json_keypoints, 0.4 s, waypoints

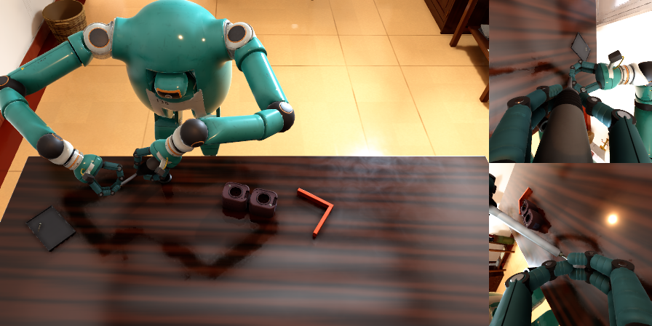R 500 -133 894, 6 70 -72, 58 -61 -54, 0, tips 0 -5 128, 12 4 130, -12 4 130. L 515 -39 1001, -5 -69 -72, -18 -70 69, 24, tips 0 20 145, 12 -20 147, -12 -22 147. Base. Camera 1255 255 1935, -64 0 -77, -1 100 1
{"right": {"points": [492.4, -216.7, 979.6, 493.8, -127.2, 899.1, 505.4, -139.3, 888.3], "thumb": [0.0, -5.4, 128.4], "index": [11.5, 4.1, 129.6], "middle": [-11.5, 4.0, 129.7]}, "left": {"points": [521.1, 43.9, 1087.3, 510.9, -54.5, 1016.0, 518.7, -23.7, 985.8], "thumb": [0.0, 19.8, 144.8], "index": [11.5, -19.9, 146.8], "middle": [-11.5, -22.5, 146.7]}, "base": [0.0, 0.0, 0.000]}

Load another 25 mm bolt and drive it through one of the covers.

{"right": {"points": [492.4, -215.2, 981.7, 493.8, -125.6, 901.3, 505.7, -137.6, 890.6], "thumb": [0.0, -4.1, 127.6], "index": [11.5, 2.1, 128.2], "middle": [-11.5, 1.9, 128.2]}, "left": {"points": [520.5, 43.7, 1088.0, 511.0, -49.0, 1011.0, 518.4, -28.7, 991.2], "thumb": [0.0, 1.7, 137.1], "index": [11.5, -4.9, 141.5], "middle": [-11.5, -6.6, 140.9]}, "base": [-0.5, 0.6, 0.000]}
